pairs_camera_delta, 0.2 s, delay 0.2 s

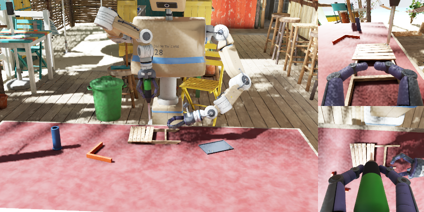R -57 -54 1774, 5 94 34, 100 -3 -7, 28, tips 0 -22 145, 0 23 146. L 41 97 1765, -95 27 13, 2 -37 93, 12, tips 0 14 130, 0 -14 130. Base. Camera 828, 0 -93 -37

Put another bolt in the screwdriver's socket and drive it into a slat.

R: position x=-3 y=+20 z=+21 rotation rx=+0.5 ry=-1.4 rz=+3.2 grip=-15 thumb thumb_x=+0 thumb_y=+27 thumb_z=-13 index index_x=+0 index_y=-39 index_z=-20 | L: position x=+1 y=+19 z=+22 rotation rx=+0.0 ry=-0.1 rz=-2.0 grip=+1 thumb thumb_x=+0 thumb_y=+0 thumb_z=+0 index index_x=+0 index_y=+0 index_z=+0 | base forward=+0 left=+0 turn_left=+0.0
